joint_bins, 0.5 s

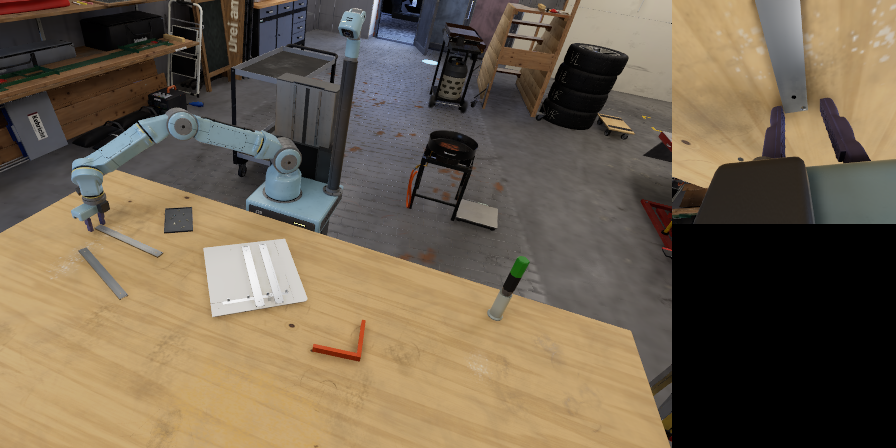R joints 49 63 15 57 -36 72 -140, 562 -456 778, 0 0 -100, 100 -8 0, 36. Torso joints 429. Base. Camera 1413 576 1691, -79 -19 -58, -32 94 12

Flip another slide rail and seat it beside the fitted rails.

128 130 128 126 128 129 127 61 128 128 128 128
